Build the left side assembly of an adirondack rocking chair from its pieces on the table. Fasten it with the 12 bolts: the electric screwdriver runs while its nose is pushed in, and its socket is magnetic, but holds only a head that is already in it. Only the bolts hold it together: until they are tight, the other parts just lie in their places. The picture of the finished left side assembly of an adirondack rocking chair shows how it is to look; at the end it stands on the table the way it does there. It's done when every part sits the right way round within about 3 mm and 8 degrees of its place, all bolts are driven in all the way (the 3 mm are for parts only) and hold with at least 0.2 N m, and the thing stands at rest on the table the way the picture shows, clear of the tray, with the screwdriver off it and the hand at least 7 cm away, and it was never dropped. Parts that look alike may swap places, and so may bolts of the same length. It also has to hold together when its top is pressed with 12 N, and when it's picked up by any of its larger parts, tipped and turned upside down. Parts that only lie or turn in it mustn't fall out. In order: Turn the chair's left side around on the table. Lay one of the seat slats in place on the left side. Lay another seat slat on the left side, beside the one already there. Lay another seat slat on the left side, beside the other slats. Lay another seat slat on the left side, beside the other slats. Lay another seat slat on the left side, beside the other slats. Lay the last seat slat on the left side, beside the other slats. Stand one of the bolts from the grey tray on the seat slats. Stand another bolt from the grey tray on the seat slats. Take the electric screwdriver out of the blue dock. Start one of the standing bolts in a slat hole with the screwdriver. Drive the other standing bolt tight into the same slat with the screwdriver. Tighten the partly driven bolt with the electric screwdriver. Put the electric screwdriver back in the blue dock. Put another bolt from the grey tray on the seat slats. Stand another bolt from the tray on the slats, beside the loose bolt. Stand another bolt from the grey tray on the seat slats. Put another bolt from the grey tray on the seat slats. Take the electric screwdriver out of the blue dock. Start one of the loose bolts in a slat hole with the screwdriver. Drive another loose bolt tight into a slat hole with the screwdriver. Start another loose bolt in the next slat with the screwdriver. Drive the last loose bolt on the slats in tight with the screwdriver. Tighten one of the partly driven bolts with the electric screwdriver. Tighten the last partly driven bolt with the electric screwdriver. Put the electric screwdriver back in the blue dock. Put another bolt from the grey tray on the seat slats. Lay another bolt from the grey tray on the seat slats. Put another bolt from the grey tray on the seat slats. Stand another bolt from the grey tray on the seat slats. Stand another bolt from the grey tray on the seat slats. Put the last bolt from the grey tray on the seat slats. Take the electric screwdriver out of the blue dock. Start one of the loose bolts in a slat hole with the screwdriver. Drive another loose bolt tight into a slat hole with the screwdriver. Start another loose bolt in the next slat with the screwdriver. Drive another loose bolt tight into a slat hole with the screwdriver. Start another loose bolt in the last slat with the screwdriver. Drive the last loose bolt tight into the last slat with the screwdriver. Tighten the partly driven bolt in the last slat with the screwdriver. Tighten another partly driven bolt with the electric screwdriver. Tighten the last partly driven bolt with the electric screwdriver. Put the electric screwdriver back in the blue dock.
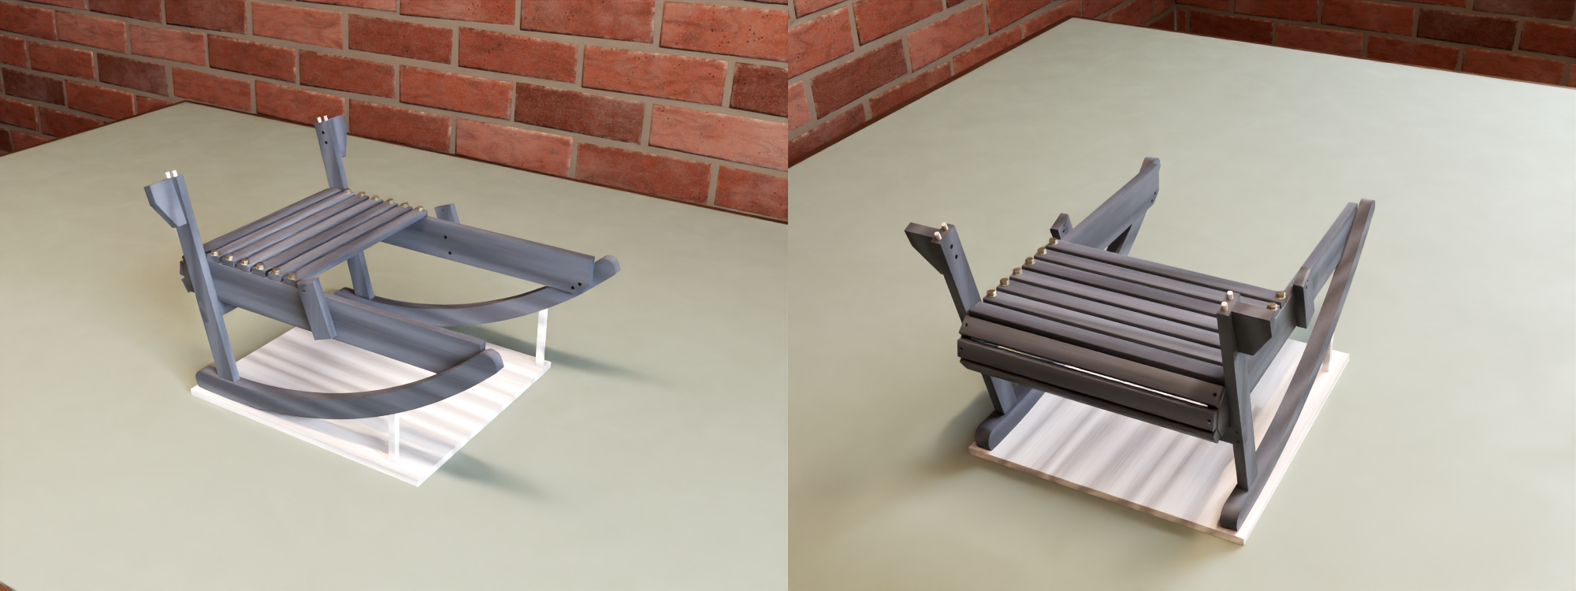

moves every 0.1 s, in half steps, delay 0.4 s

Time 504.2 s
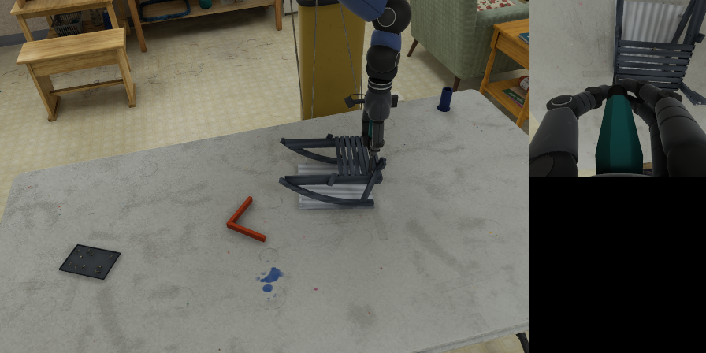C542 R561700504499600499503501600018t500476676i515516677m485518677e492569578

R501498501
hold
hold
hold
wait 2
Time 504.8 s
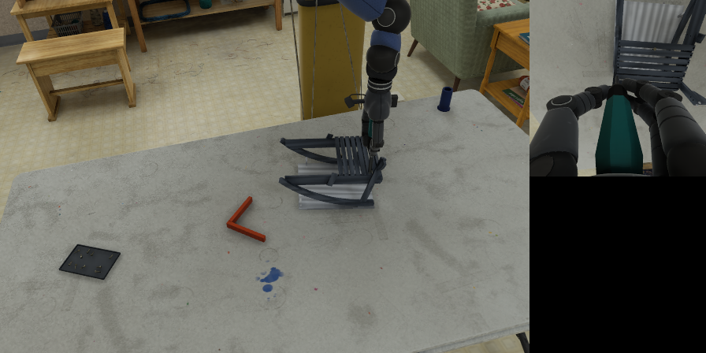C542 R561700504499600499503501600018t500476676i515516677m485518677e492569578

hold
hold
hold
hold
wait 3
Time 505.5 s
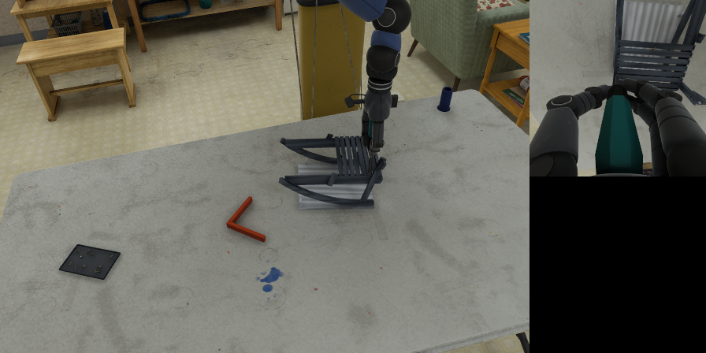C542 R561700504499600499503501600018t500476676i515516677m485518677e492570578

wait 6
R500502503
hold
R500504503
hold
hold
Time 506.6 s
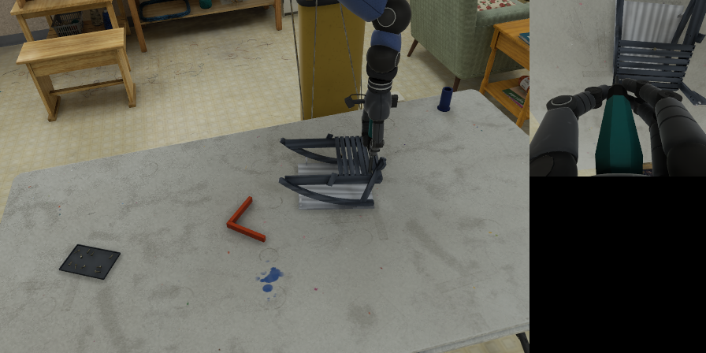C542 R561700504499600499503501600018t500476676i515516677m485518677e492570578

hold
R500502503
hold
hold
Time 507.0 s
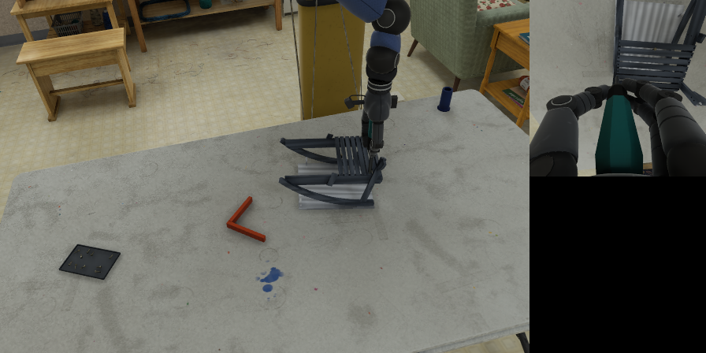C542 R561701504499600499503501600018t500476676i515516677m485518677e492570578

hold
hold
hold
hold
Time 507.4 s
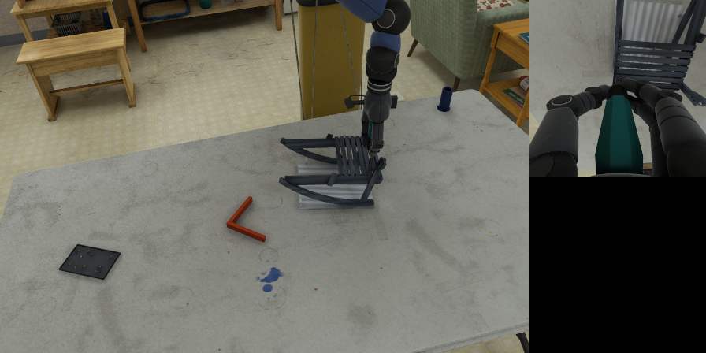C542 R560701504499600499503501600018t500476676i515516677m485518677e492570578

hold
hold
hold
hold
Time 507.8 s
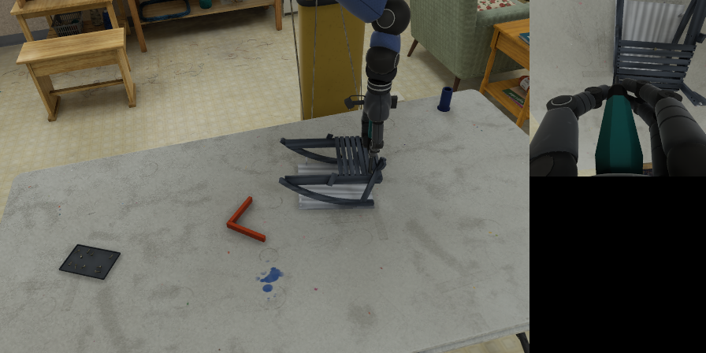C542 R560701504499600499502501600018t500476676i515516677m485518677e492570578

hold
hold
hold
hold
